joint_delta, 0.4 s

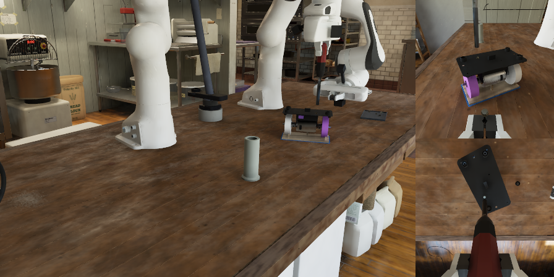R joints 35 2 8 122 0 57 43, 460 11 298, 0 0 -100, 0 100 0, 27. L joints -20 23 17 145 82 75 13, 440 193 119, 1 -98 -17, -100 -1 0, 2. Camera 974 -1153 396, -62 72 -30, 76 65 0

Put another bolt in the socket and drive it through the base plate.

R500499500500500500500473 L507502507499513495496501
